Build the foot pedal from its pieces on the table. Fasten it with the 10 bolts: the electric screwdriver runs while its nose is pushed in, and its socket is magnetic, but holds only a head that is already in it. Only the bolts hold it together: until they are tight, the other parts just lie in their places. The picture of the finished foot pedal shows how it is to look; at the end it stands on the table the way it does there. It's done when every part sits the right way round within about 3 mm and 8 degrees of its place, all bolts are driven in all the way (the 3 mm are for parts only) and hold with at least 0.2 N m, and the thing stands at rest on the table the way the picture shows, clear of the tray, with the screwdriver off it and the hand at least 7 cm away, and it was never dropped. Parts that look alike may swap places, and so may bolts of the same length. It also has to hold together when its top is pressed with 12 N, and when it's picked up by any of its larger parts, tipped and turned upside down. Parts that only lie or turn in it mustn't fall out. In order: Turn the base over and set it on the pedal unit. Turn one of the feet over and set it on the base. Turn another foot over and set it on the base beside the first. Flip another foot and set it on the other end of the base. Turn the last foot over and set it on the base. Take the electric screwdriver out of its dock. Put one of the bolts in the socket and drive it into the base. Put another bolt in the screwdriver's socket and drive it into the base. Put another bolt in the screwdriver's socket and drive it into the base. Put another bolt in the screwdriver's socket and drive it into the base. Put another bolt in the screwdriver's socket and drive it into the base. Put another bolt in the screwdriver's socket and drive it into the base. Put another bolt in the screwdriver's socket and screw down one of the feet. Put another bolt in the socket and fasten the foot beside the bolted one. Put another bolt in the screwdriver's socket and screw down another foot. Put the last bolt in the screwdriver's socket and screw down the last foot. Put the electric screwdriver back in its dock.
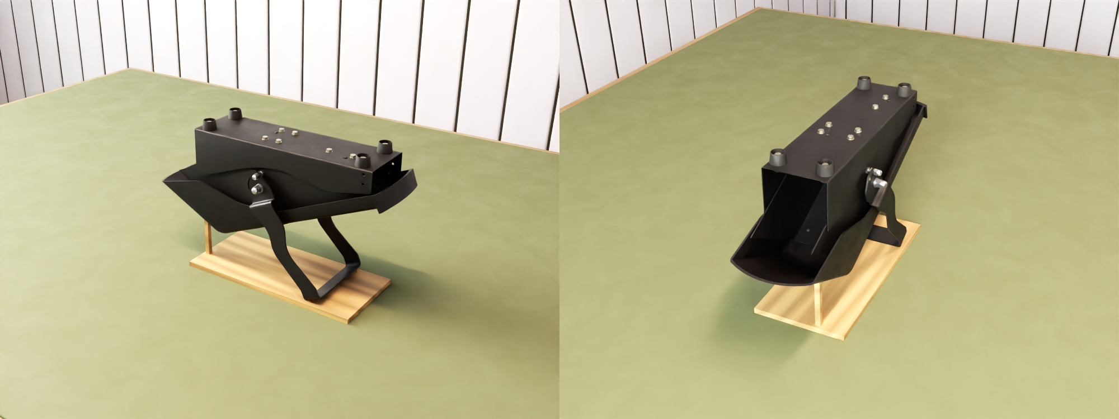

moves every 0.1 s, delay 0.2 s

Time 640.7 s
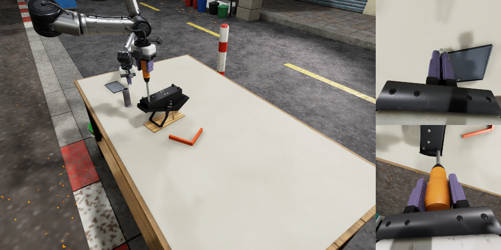C537 R454610496499600501589501454037e377551473 L408683603502600500405502468002e415603677

L524495485482479490500
L525493484482478487500
R500500500 L525492484483477486500e477502502
L525493486484477485500
L527493487486477483500
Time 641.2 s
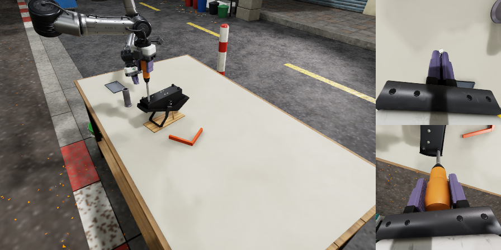C537 R454611496499600501589501454037e377551473 L421680595527592473426501433002e407603682

L526493488487478483500
L524494488489479482500
L524494490491479482500e477505473
L523493490492479482500
L521494491494482483500
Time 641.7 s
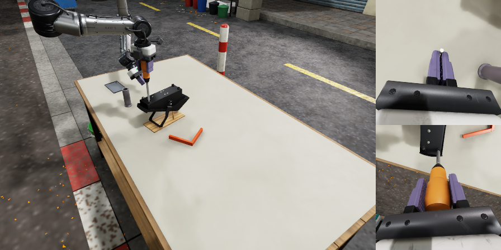C537 R454611496500600501589501454037e377551473 L434677589560574470455501411002e394605676

L514496493496487488500
L508497496498492494500
R500499501 L504498499
hold
hold
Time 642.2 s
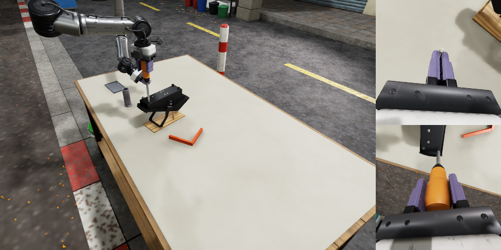C537 R454611496500600500589501454037e377551473 L442674585580557482478499402002e389606664

hold
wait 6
R500500499
R500501499 L500500500500500499500
R499501500
R500501501
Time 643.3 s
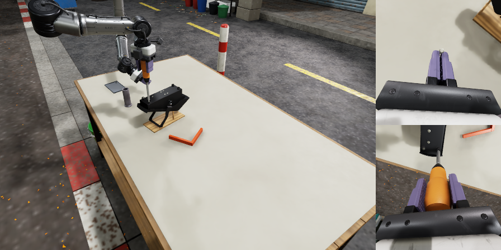C537 R454611496500600500589501454037e377551473 L442674586580557482478500402002e389606663

R500501500
R500501500
R500501499
hold
hold
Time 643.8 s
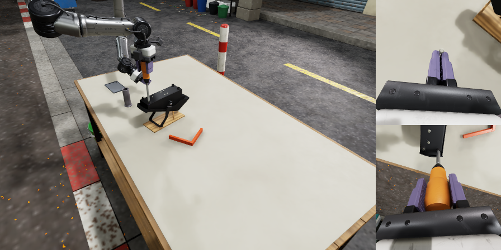C537 R454612496500600500589501454037e377552473 L442674586581556482478500402002e389606663

R500500500
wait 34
R501500499
hold
R502500499
hold
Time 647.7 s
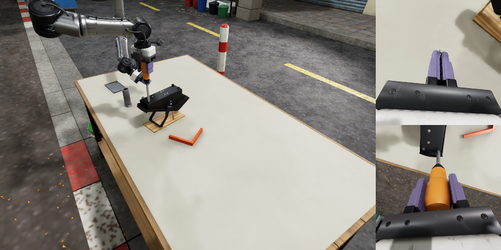C537 R454612496499600501589501454037e377552473 L442674586581556482478500402002e389606663

R501499499
R501499499500500499500
hold
R500499500
R500499501
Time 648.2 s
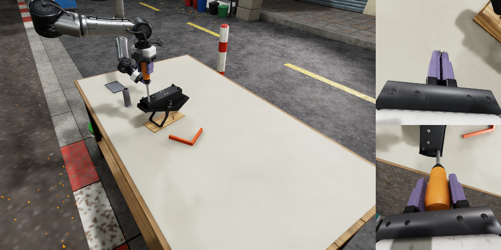C537 R455612496499600501589501454037e378552474 L442674586581556482478500402002e389606663

hold
R500500500
hold
hold
hold
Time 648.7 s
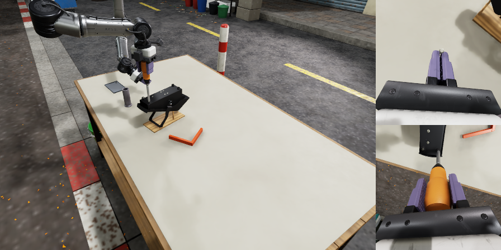C537 R454612496499600501589501454037e377552474 L442674586581556482478500402002e389606663

hold
hold
hold
hold
hold
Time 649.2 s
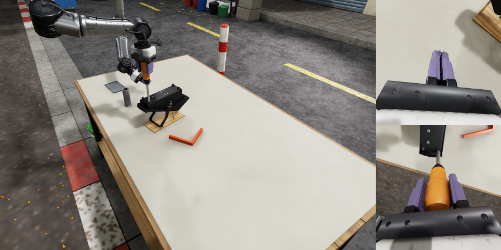C537 R454612496499600501589501454037e377552474 L442674586581556482478500402002e389606663

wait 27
R501502500
R501503500
R500504500
R500505500
R500505500
hold
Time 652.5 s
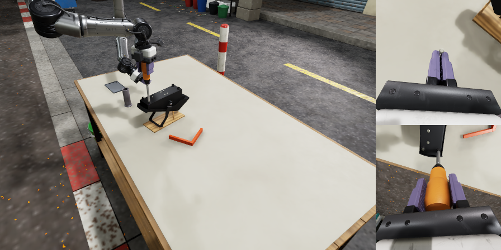C537 R455613496499600501589501454037e378552474 L442674586581556482478500402002e389606663

R500504501
hold
hold
R500504500
hold
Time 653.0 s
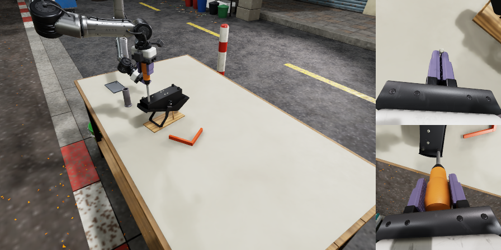C537 R455613496499600501589502454037e378552474 L442674585581556482478500402002e389606663

R500504500
hold
hold
hold
R499504501
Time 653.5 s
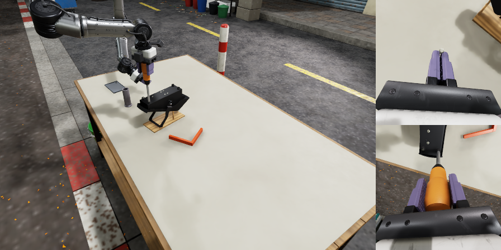C537 R455613496499600501589502454037e378553474 L442674585581556482478500402002e389606663

hold
hold
hold
R499504500
hold
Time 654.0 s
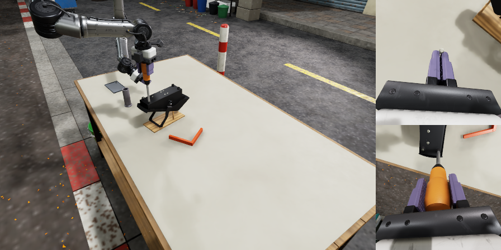C537 R455613496499600501589501454037e378553474 L442674585581556482478500402002e389606663

hold
R500504500
hold
R500504501
R500504501
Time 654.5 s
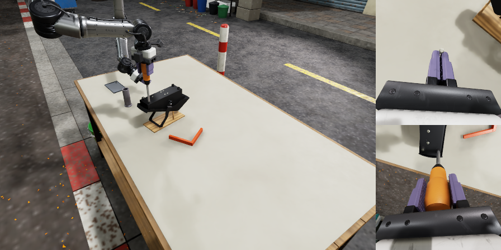C537 R454614496499600501589501454037e378553474 L442674585581556482478500402002e389606663

hold
R500504500
hold
R500504500
hold
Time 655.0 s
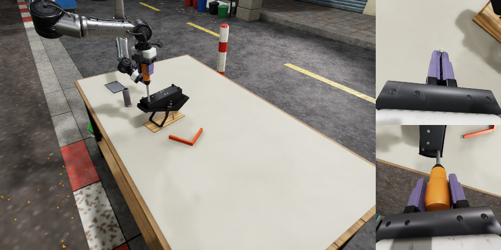C537 R455614496499600501589501454037e378553474 L442674585581556482478500402002e389606663

hold
R499504500
hold
R499504501
hold
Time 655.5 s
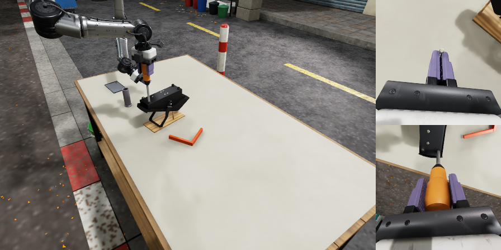C537 R455614496499600501589501454037e378553474 L442674585581556482478500402002e389606663

hold
hold
hold
hold
hold
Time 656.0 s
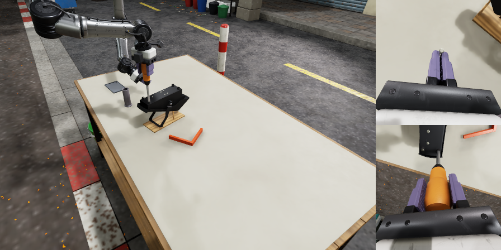C537 R454614496499600501589501454037e378553474 L442674585581556482478500402002e389606663

hold
hold
hold
hold
R500502500
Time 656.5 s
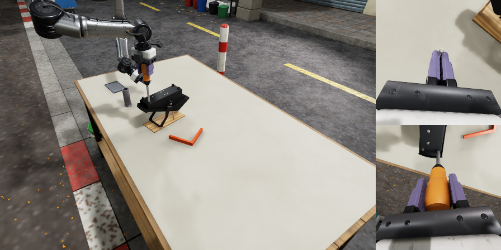C537 R454614496499600501589501454037e378553474 L442674585581556482478500402002e389606663

R500501500
R500500501
R499500501
R500500501
R500500500
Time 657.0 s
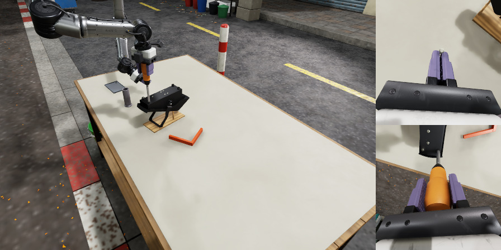C537 R454614496499600501589501454037e378553474 L442674585581556482478500402002e389606663

hold
hold
hold
hold
hold
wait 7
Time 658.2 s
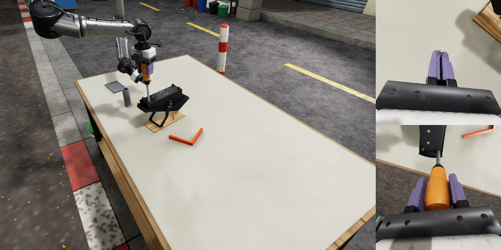C537 R454614496500600501589501454037e377553474 L442674586581556482478500402002e389606663

hold
R500498500
R500496500
R500493501
R501488502
R500486507
R498488518
R497492531500499500500
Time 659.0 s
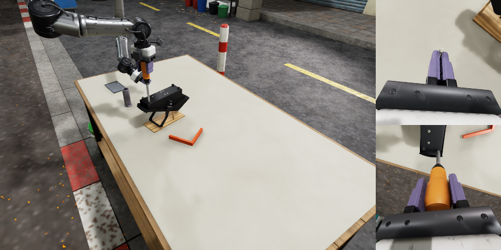C537 R454611496500600501589500454037e377552473 L442674586581556482478500402002e389606663

R497496543e511503507
R496498549500498500500
R496499551
R495500549
R495500548501499500500
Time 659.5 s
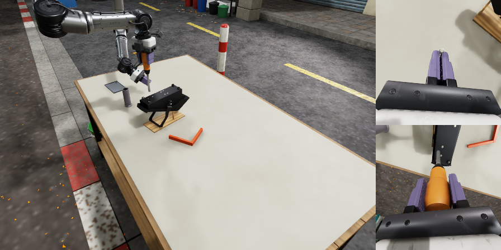C537 R453608517500600500590500456037e383554477 L442674586581556482478500402002e389606663

R495502548501498500500
R496507549500498500500
R496511549
R495514547500499500500
R495516545
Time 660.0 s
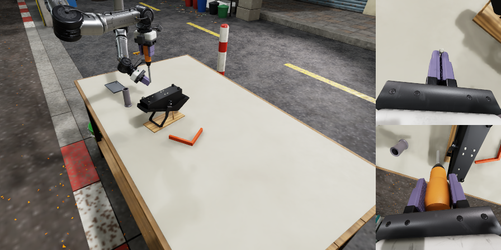C537 R451610543500600500591500458037e392562488 L442674586581556482478500402002e389606663

R495517543500498500500
R495517543
R495517543501499500500
R496515539501499500500
R497510527500499500500e509506519
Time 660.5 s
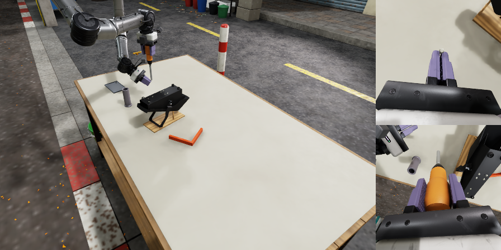C537 R449618564500600500592500460037e398569500 L442674586581556482478500402002e389606663

R499505514
R500501504
hold
R500499500
hold
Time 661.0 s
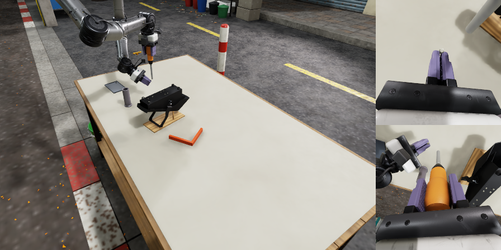C537 R447623577500600501592500461037e402573509 L442674586581556482478500402002e389606663

hold
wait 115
R500499500500497500500 L501500498500500501500
R500499500500494500500 L502500496500500502500
R501499500500490500500 L504501492501500503500
R501499500500486500500 L506501488501500504500
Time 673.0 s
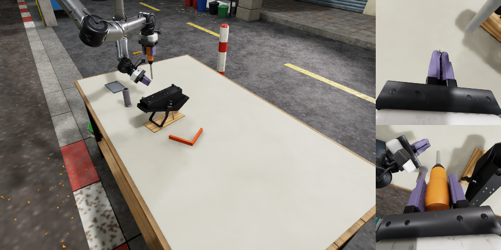C537 R447623577500600501593500462037e402573509 L442674585580557482478500402002e389606663

R501499500500487500500 L507501485501500506500
R500498500500491500500 L507501485501500506500
L505501489501500505500
R500499500 L502501493
L501500497
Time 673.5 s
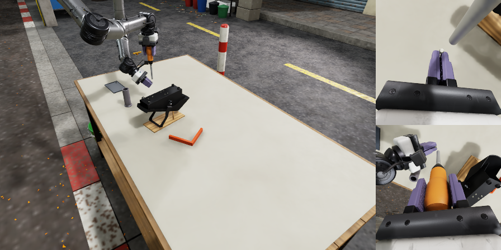C537 R448623577500600500598500481037e404570508 L445675579575563483478500402002e391607657

hold
hold
hold
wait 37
L500498500500501500500
L500496500500502500500
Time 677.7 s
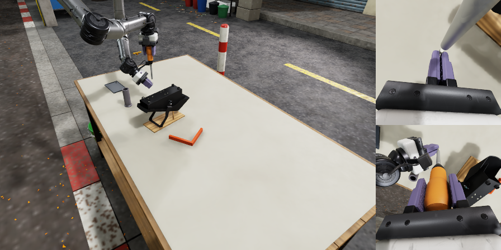C537 R448623577500600501598500482037e404570508 L445675577574565483478500402002e392607656

L500493501500503500500
L500491500500504500500
L500490500500504500500
L500491501500503500500
L500492501500502500500
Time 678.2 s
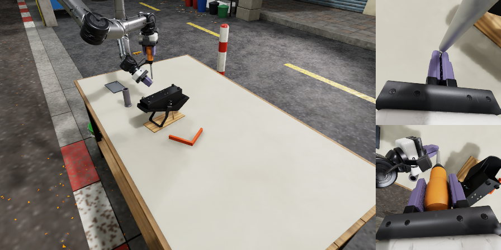C537 R448623577500600501598500482037e404570508 L445671577573565480473500404002e392607658

L500495500500500500500
L500497499500498500500
L500498500500496500500
L500499500500494500500e499501494
L500499500500494500500
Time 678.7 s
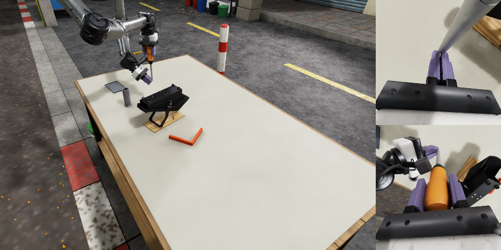C537 R448623577500600500598501482037e404570508 L445668578573566480473500404002e391607660

L500499499500494500500
L500500500500495500500
L500500500
L500499501500501500500
L500499500500503500500
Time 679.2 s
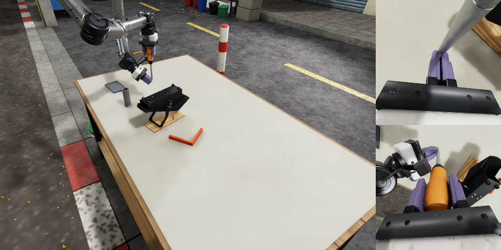C537 R448623577500600501598501482037e404570508 L445668578574565487483500401002e390607657

L500499500500504500500
hold
hold
hold
hold
